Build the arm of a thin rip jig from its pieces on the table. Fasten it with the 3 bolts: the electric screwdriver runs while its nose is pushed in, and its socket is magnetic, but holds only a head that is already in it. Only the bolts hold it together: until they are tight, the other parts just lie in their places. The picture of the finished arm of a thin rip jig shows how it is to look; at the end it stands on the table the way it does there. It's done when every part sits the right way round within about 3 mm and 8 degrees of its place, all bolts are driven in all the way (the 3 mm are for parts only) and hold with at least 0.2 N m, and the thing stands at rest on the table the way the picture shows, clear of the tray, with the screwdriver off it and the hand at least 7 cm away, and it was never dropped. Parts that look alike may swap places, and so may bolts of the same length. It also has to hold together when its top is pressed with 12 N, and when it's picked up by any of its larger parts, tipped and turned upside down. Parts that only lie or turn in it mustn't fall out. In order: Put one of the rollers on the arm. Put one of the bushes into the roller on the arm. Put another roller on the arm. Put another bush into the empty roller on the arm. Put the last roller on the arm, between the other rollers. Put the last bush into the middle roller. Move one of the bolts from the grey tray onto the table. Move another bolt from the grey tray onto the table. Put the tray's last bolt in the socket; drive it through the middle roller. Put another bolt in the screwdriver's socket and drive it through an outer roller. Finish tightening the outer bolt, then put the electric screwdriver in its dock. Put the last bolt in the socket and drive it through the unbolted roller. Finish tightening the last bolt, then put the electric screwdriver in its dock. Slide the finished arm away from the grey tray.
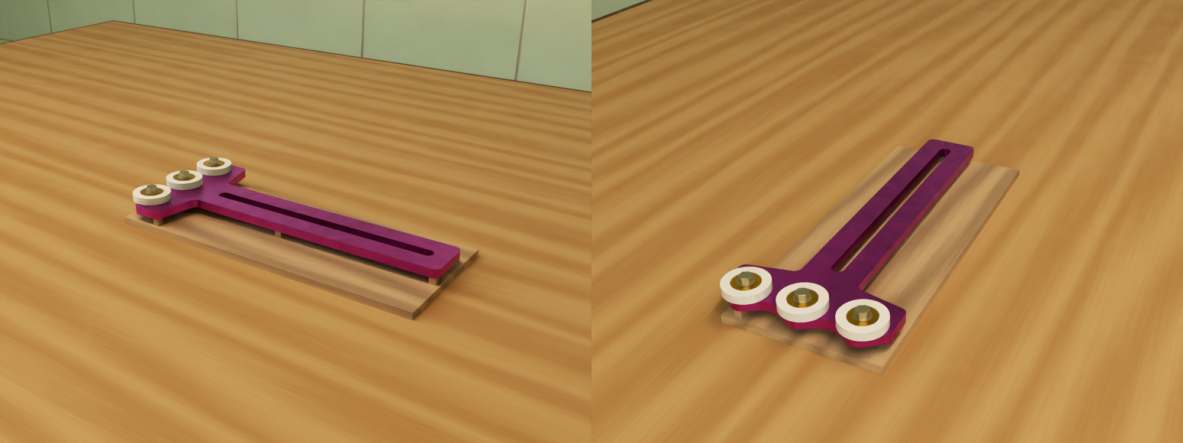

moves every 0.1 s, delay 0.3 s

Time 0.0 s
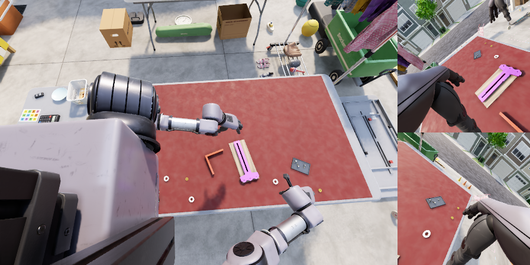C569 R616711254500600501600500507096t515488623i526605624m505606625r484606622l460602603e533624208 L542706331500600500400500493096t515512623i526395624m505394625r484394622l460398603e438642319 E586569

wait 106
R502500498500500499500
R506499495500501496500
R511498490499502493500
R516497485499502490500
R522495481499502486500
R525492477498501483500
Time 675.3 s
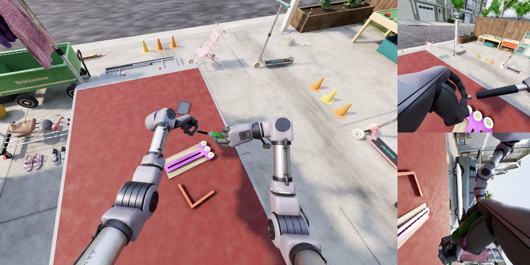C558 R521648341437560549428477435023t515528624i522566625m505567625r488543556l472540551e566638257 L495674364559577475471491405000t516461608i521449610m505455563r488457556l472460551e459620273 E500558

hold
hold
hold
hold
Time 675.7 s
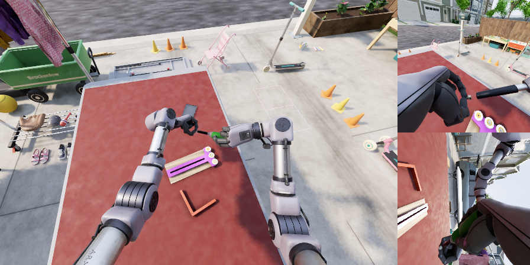C558 R522648336438560550426477437023t515528624i522566625m505567625r488543556l472540551e564638252 L496674360558577474469491405000t516461608i521449610m505455563r488457556l472460551e458620270 E500558

hold
hold
hold
hold
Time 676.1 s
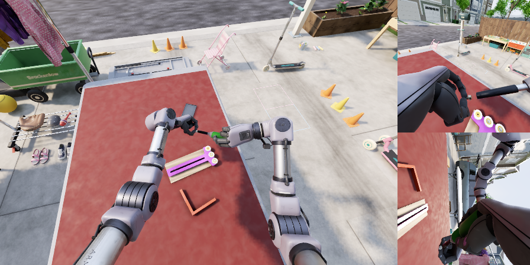C558 R522648336438560550426477437023t515528624i522566625m505567625r488543556l472540551e564638252 L496674360558577474469491405000t516461608i521449610m505455563r488457556l472460551e458620270 E500558

Rt503530488
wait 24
R501500501501499500500
R502502501502498500500
R503504503503496501500
R505506504505494501500
R506507506507492501500
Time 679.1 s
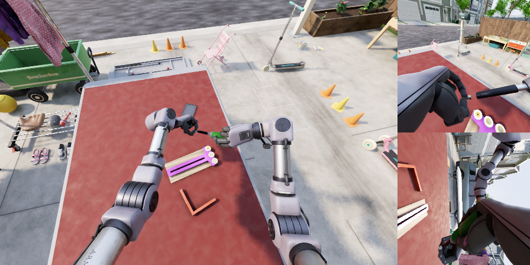C558 R522648336438560550427477436023t515528624i522566625m505567625r488543556l472540551e565638252 L496674360558577474469491405000t516461608i521449610m505455563r488457556l472460551e458620270 E500558

R508510507509490502500
R508512507509490502500
R508511507509490501500 L500499500
R507509507508491501500
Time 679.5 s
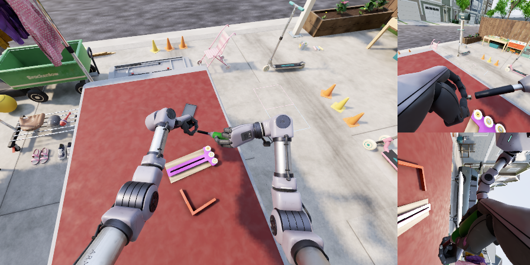C558 R524651338432555549433481428023t515528624i522566625m505567625r488543556l472540551e566636255 L496674360558577474469491405000t516461608i521449610m505455563r488457556l472460551e458620270 E500558

R506507506506493501500
R504504504504495500500
R502503502502497500500
R501501501501499500500
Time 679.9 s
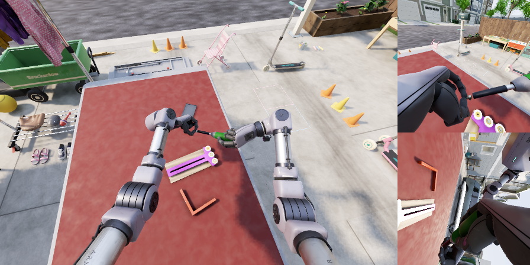C558 R527655341424546545445490417023t515528624i522566625m505567625r488543556l472540551e567629262 L496674360558577474469491405000t516461608i521449610m505455563r488457556l472460551e458620270 E500558

hold
hold
hold
hold
